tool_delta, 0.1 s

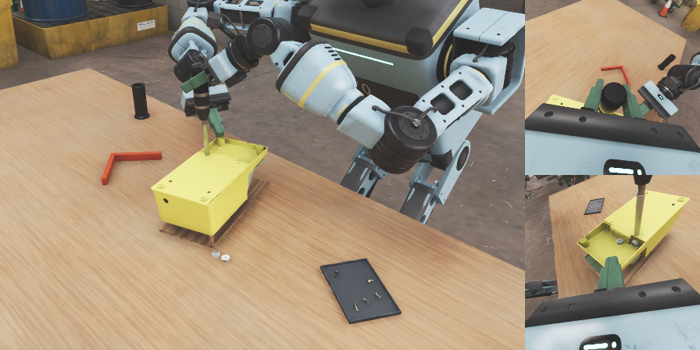R -102 529 1107, 38 48 -79, -90 -2 -44, 0. L -146 379 1023, -78 55 29, 34 -1 94, 32. Base. Camera 656, 0 51 86, 100 0 0

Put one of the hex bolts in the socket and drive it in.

R487499506501496501500 L499499501500501500518 B500500500
